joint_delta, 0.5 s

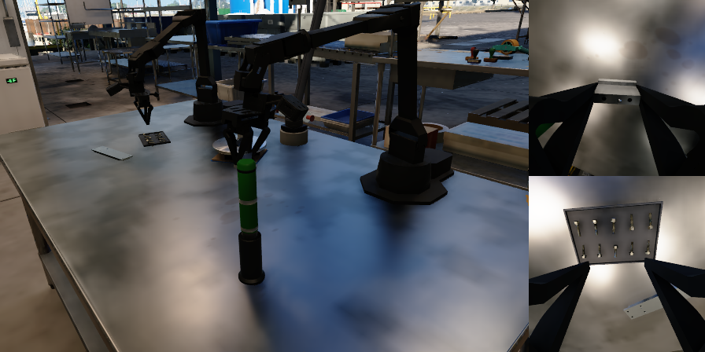R joints 14 1 117 0 62 30, 380 -390 80, 0 0 -100, 28 96 0, 64. L joints 15 9 91 0 70 -54, 482 354 162, 16 -5 -99, -92 -37 -14, 43. Camera 915 945 438, -58 -71 -40, -77 64 -3

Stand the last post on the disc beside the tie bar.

R500500500500500500499 L631538440498528432490
